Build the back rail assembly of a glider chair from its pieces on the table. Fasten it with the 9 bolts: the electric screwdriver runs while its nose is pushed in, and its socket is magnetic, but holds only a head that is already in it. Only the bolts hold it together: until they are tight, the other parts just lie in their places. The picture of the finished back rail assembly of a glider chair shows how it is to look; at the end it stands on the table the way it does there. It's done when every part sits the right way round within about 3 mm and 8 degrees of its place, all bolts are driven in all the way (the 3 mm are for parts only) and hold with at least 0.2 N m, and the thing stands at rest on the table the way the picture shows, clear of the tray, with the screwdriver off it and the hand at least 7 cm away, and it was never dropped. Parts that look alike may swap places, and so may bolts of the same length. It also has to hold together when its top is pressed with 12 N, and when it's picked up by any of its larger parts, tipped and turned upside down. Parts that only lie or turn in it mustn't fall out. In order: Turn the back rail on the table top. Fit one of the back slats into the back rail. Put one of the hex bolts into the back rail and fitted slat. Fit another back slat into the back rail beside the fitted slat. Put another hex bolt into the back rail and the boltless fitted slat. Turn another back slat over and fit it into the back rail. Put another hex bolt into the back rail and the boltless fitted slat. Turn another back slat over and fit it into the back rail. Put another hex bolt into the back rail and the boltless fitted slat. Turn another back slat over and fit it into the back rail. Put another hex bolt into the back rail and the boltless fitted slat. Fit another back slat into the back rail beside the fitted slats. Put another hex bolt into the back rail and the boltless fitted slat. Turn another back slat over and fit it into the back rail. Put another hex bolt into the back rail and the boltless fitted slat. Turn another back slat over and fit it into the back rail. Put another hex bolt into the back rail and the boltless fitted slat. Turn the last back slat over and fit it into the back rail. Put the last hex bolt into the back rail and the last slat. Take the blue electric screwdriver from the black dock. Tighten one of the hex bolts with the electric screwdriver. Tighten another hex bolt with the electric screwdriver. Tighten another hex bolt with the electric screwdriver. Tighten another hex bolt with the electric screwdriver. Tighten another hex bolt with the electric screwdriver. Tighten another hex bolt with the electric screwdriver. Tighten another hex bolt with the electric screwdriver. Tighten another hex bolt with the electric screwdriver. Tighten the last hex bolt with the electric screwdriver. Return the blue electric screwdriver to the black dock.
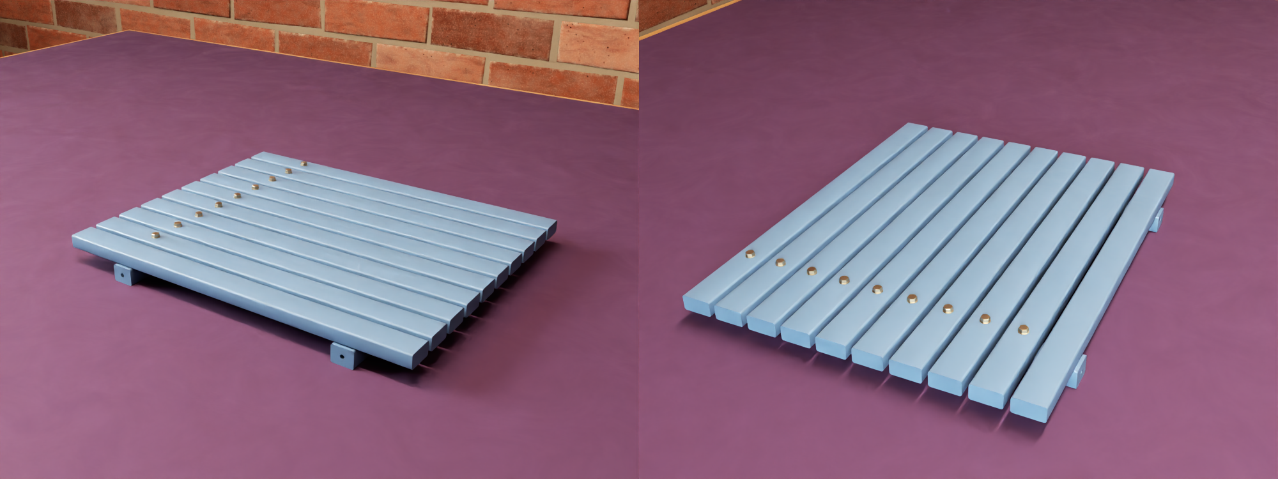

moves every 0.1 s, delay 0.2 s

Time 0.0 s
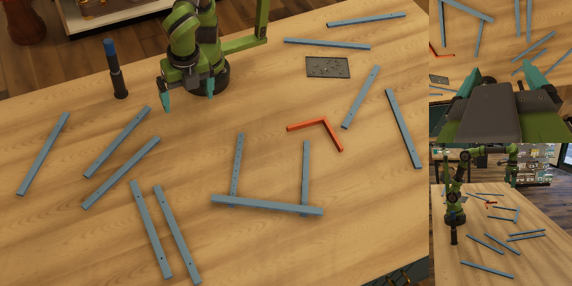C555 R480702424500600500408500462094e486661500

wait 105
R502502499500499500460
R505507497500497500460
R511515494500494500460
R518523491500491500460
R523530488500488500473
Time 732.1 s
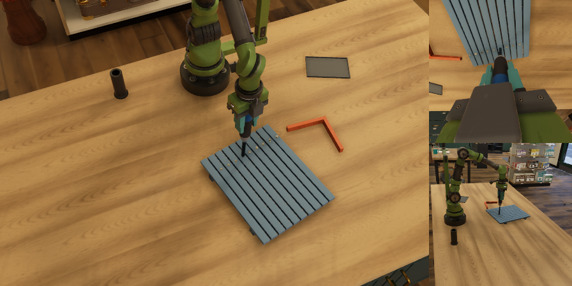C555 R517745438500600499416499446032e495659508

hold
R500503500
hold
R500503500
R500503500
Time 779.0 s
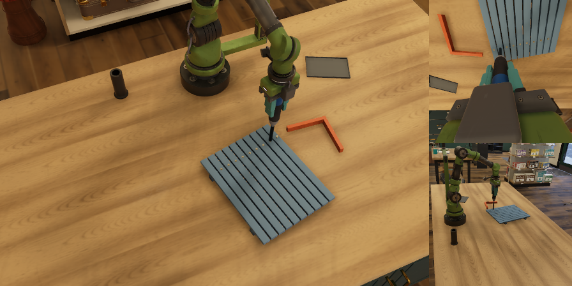C555 R538745452500600499416500446032e497658511

hold
hold
hold
hold
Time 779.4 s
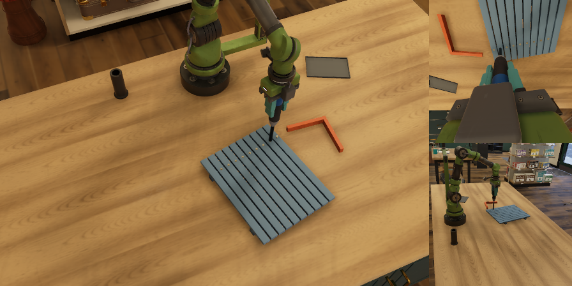C555 R538746452500600499416499446032e497658511

hold
R500504500
hold
hold
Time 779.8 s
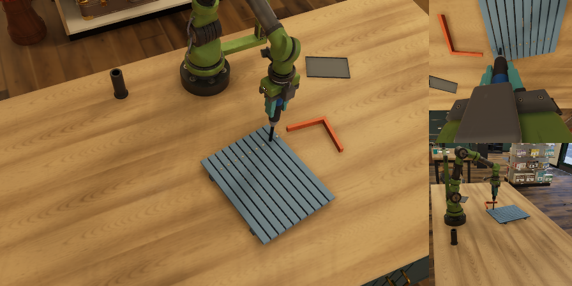C555 R538746452500600499416499446032e497658511

hold
hold
hold
hold
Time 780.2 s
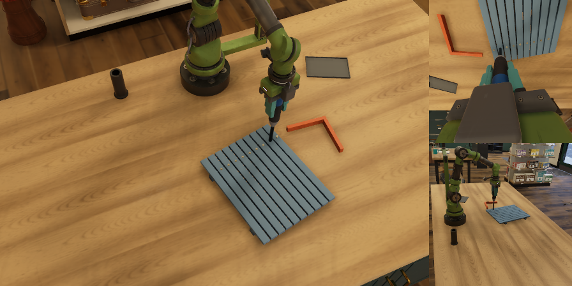C555 R538746452500600499416499446032e497658511

hold
R499504500
hold
R500503500
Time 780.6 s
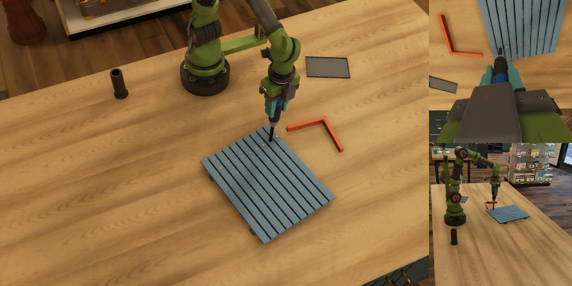C555 R538746452500600499416499446032e497658511

hold
hold
hold
hold
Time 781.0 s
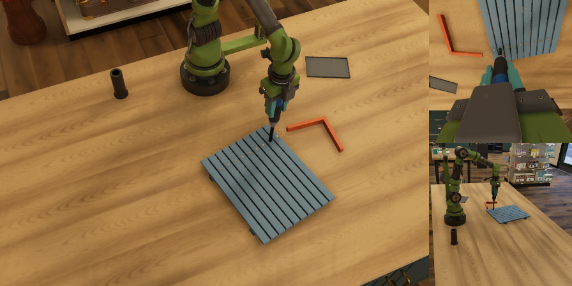C555 R538746452500600499416499446032e497658511

hold
hold
R499504500
hold
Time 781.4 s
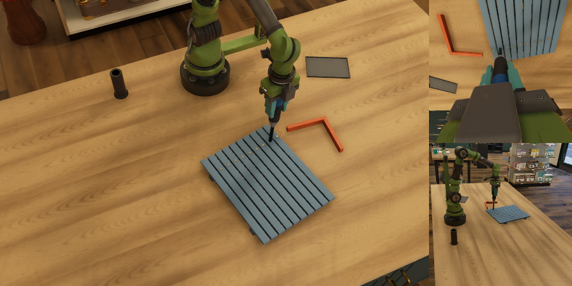C555 R538746452500600499416499446032e497658511

R500503500
hold
hold
hold
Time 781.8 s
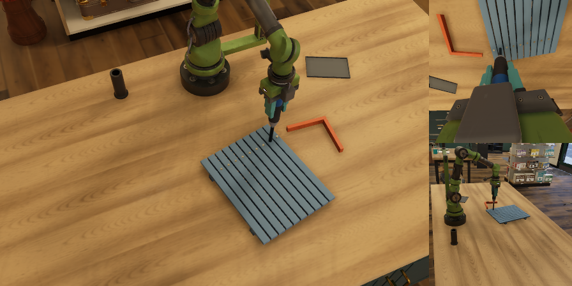C555 R538746452500600499416500446032e497658511

hold
hold
hold
R499504500
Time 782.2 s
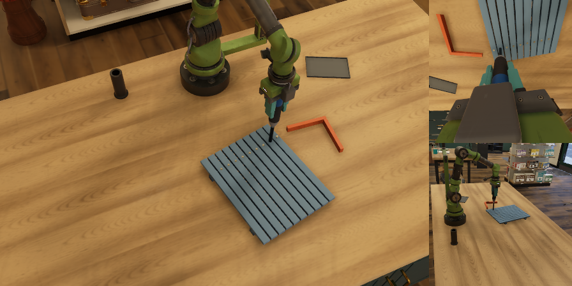C555 R538747452500600499416499446032e497658511

hold
R500503500
R500502500
hold
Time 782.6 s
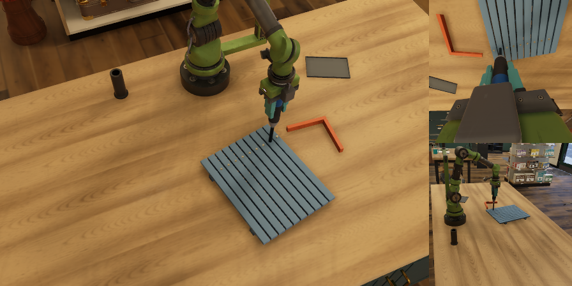C555 R538747452500600499416500446032e497658511

R500503500
hold
hold
hold
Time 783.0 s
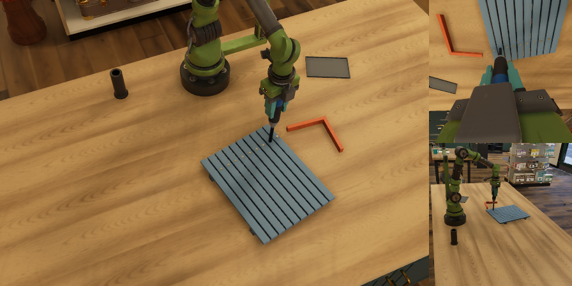C555 R538747452500600499416499446032e497658511

hold
hold
hold
hold
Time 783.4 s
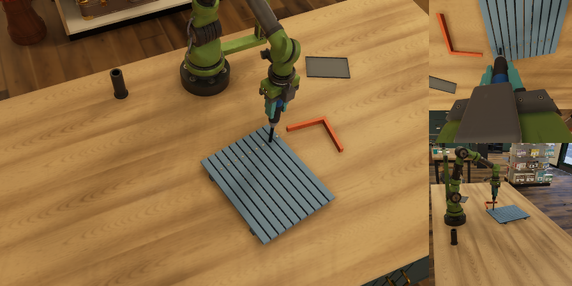C555 R538747452500600499416499446032e497658511

hold
R499500500
R499498500
R499497500
R500497500
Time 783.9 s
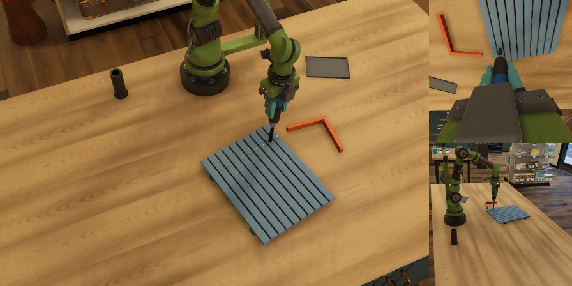C555 R538746452500600499416500446032e497658511

R500496499
R500496499500500500500
hold
hold
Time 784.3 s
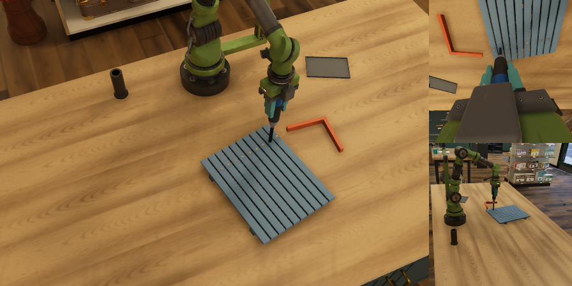C555 R538746452500600499416500446032e497658511

hold
hold
hold
hold
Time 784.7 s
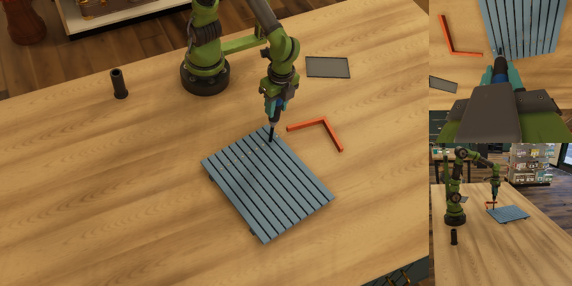C555 R538746452500600499416500446032e497658512

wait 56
R500500500
R500502500
R500504500
R500505501
R500504501
R500504500
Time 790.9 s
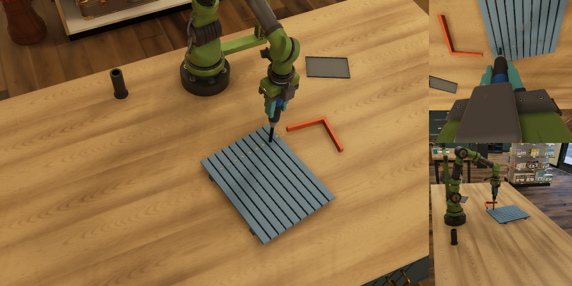C555 R538746452500600499416500446032e497658511

R500505500
R500505500
R500504500
R500504500
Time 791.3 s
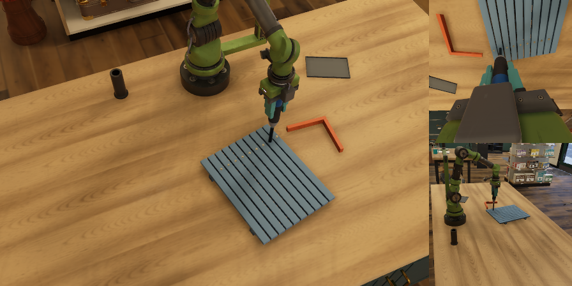C555 R538747452500600499416500445032e497658511

R500505500
hold
hold
R500505500
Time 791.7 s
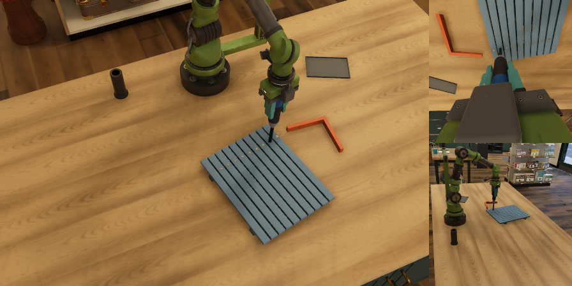C555 R538747452500600500416500446032e497658511

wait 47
R500503500
R500500500
R501494500
R501490500
R505488501
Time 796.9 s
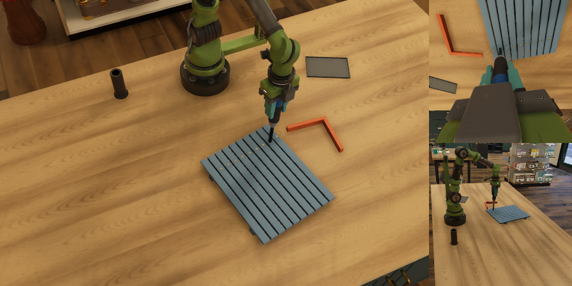C555 R538746452500600500416500446032e497658511

R508489502
R512492503
R514495504
R511496503
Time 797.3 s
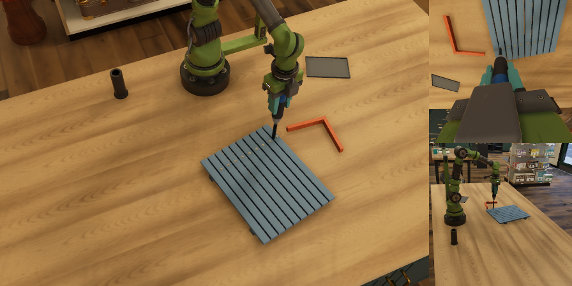C555 R542742453500600499416500446032e497658512

R507498503
R504498502
hold
hold
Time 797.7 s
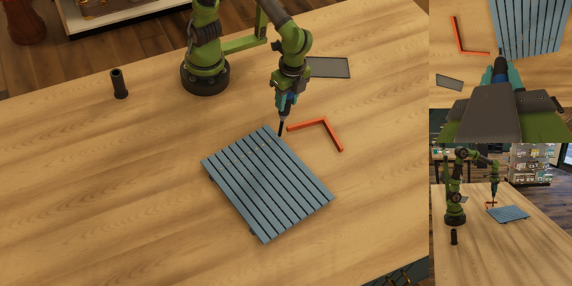C555 R545741454500600499416500446032e498658511

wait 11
R500500500
R499500500
R497501501
R496502502
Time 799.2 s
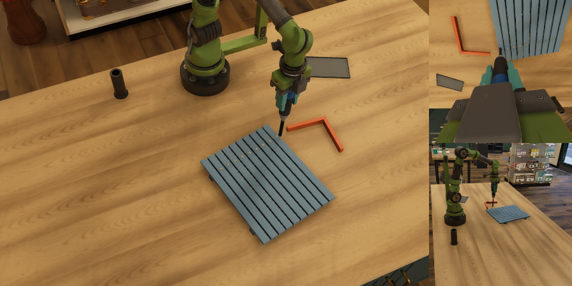C555 R545741454500600499416500446032e498658511

R496503502
R496503502
R497501502
R499500501
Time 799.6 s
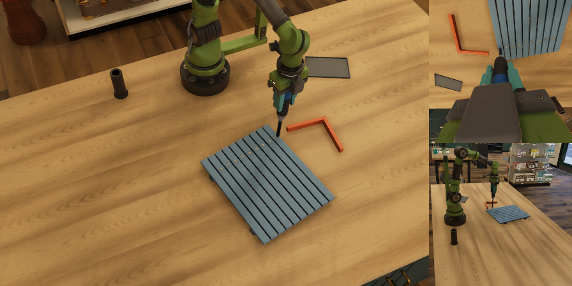C555 R543743455500600499416500446032e497658512

hold
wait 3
R500499501
R501499503
hold
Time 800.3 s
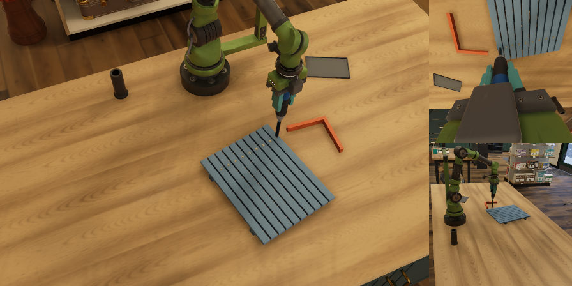C555 R543743455500600499416500446032e497658513

hold
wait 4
R500499499
R500499498
hold
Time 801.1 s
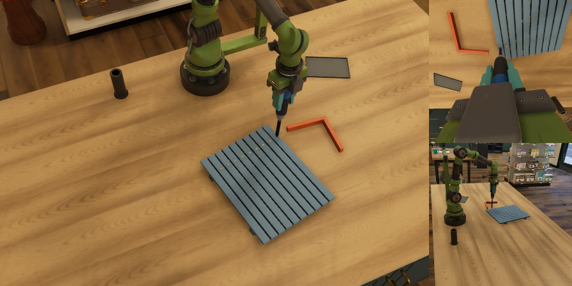C555 R543743456500600499416500446032e497658513

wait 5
R500498501
hold
hold
hold
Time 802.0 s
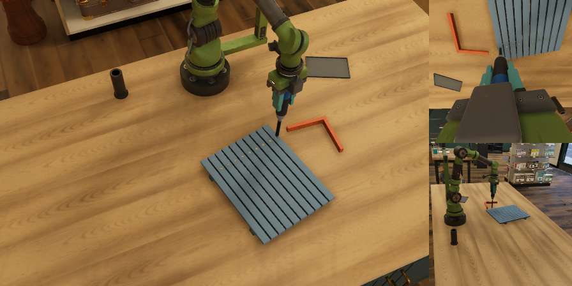C555 R543743456500600499416500446032e497658513

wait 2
R500501500
R500502500
R500502500
R500502500
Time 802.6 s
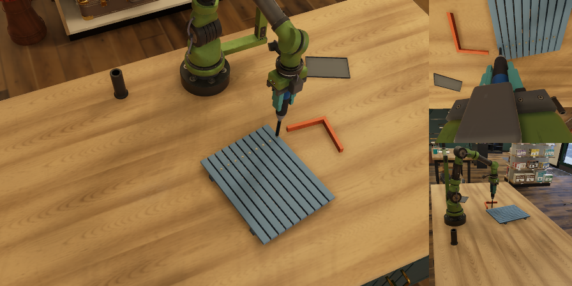C555 R543744456500600499416500446032e497658513

R500502500
R500503500
R500503500
R500502500
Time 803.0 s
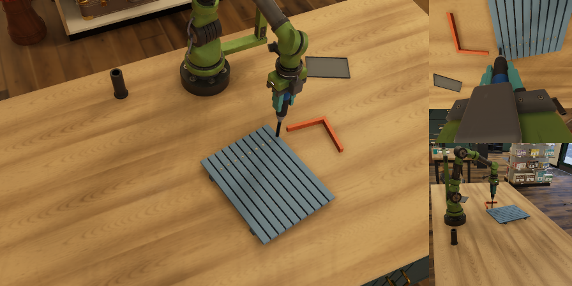C555 R543745456500600499416500446032e497658512

R500503500
R500503500
R500503500
R500504500
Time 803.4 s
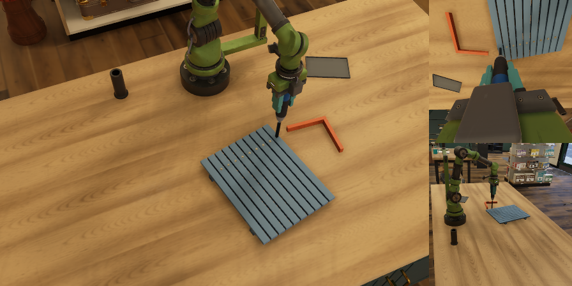C555 R543745456500600499416500446032e497658512

hold
hold
R500504500
hold
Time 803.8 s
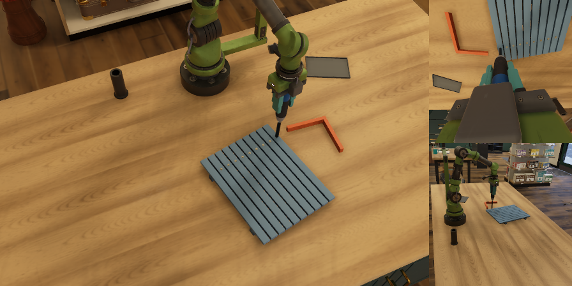C555 R543745456500600499416500446032e497658512

hold
R500504500
hold
R500504500
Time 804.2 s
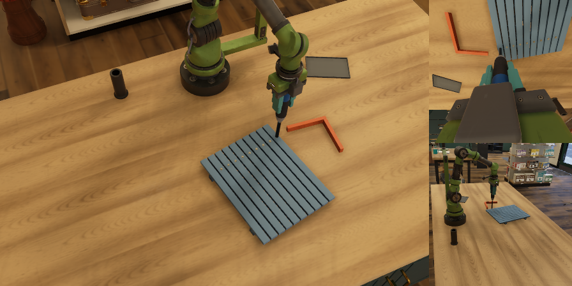C555 R543746456500600499416500446032e498658512

hold
R500504500
hold
R500504500
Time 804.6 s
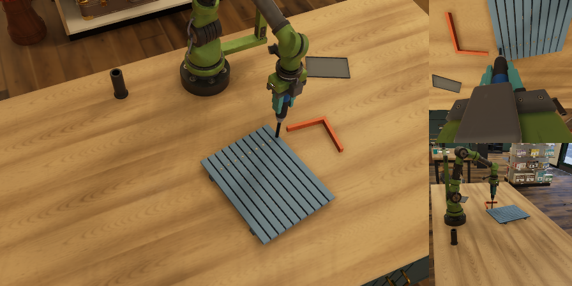C555 R543746456500600499416500446032e498658512

hold
R500504500
hold
R500505500
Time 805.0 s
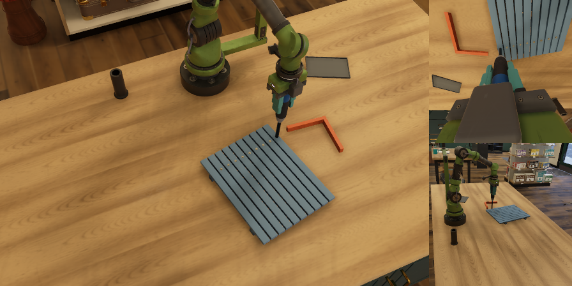C555 R543746456500600499416500446032e498658511

hold
hold
hold
hold
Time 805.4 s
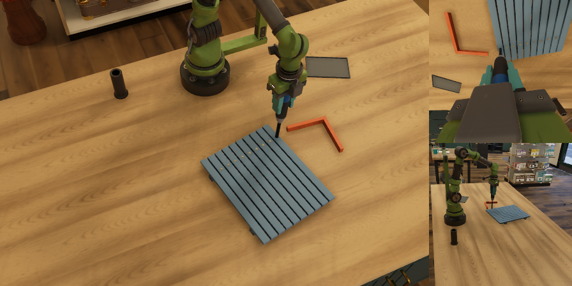C555 R543746456500600499416500446032e498658511

hold
hold
hold
R500504500
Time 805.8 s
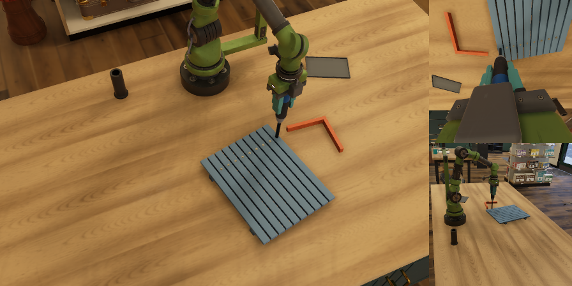C555 R543746456500600499416500446032e498658511

hold
R500505500
hold
hold
